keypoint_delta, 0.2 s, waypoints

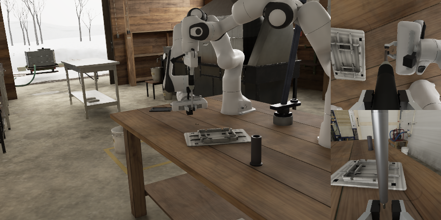R 118 422 1683, 13 12 -98, -99 0 -13, 15. L 121 217 1677, -3 100 -1, -12 0 99, 32. Camera 523, -2 24 97, 100 6 0

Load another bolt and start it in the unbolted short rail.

R500500500495500499504500501 L499499499505500470497500532
